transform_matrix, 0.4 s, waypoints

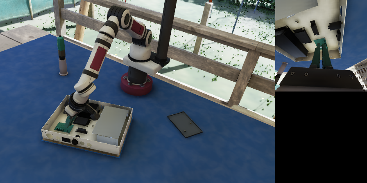R 465 -29 52, 1 -39 -92, 100 3 0, 6. Camera 969 546 768, -71 -39 -58, -54 84 9
matrix: -0.025 1.000 0.006 0.465 0.921 0.025 -0.390 -0.029 -0.390 -0.004 -0.921 0.052; gripper: 0.006

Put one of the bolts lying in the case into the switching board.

matrix: -0.026 1.000 0.005 0.467 0.921 0.026 -0.389 -0.027 -0.389 -0.005 -0.921 0.051; gripper: 0.000
